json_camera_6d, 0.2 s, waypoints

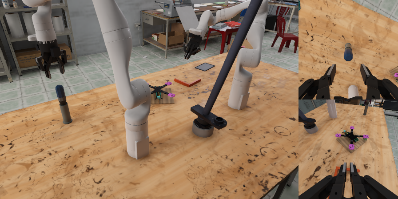R 251 -288 1409, -49 86 -17, -77 -33 54, 8. L -425 -126 972, 1 86 52, 58 -42 69, 60. Camera 1433, 0 -86 -52
{"right": {"position": [0.251, -0.288, 1.409], "rotation": [-0.405, -0.398, -0.823, -0.775, -0.329, 0.540], "gripper": 0.008}, "left": {"position": [-0.425, -0.126, 0.972], "rotation": [-0.811, -0.297, 0.504, 0.585, -0.423, 0.692], "gripper": 0.060}}

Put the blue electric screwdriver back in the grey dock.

{"done": true}
